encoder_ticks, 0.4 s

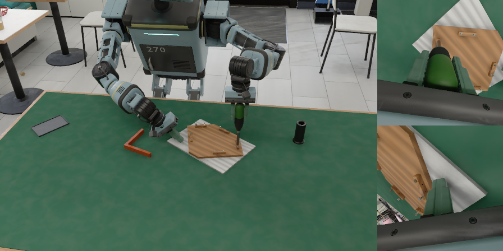R joints 96 -1 -78 56 94 -59 38, 555 152 781, -9 64 -76, 11 -76 -65, 0. L joints 105 54 -60 85 -104 102 31, 580 396 933, 10 1 -99, 7 -100 0, 36. Torso joints 367. Base. Camera 1769 449 1752, -79 -17 -59, -18 98 -4
3144,2038,1161,2689,3122,1378,2477,0,3238,2662,1371,3019,870,3212,2399,36,367,0,0,2048

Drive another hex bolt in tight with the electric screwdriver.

3141,2034,1157,2680,3121,1377,2474,0,3236,2664,1371,3021,870,3211,2399,23,367,0,0,2048
